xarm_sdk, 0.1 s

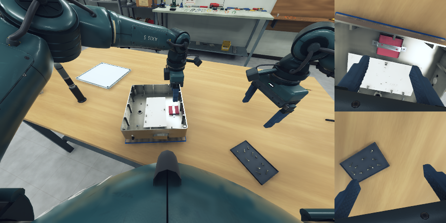R 378 -298 198, 0 0 -100, 98 18 0, 102. L 522 -32 153, 0 0 -100, -100 -4 0, 66. Base. Head 0 48. Camera 108 0 494, 67 0 -74, 0 -100 0
right.set_servo_cartesian([378.3, -298.3, 197.8, 179.8, -0.1, 100.2])
right.set_gripper_position(791)
left.set_servo_cartesian([522.4, -32.0, 152.8, 179.8, 0.0, -87.5])
left.set_gripper_position(507)
base.move(0.0, 0.0, 0.0)
head.move(0.0, 48.0)

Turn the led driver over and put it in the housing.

right.set_servo_cartesian([378.5, -298.3, 197.7, 179.8, -0.1, 100.2])
left.set_servo_cartesian([522.7, -31.9, 177.5, 179.9, -0.1, -87.5])
base.move(0.1, 0.0, 0.0)
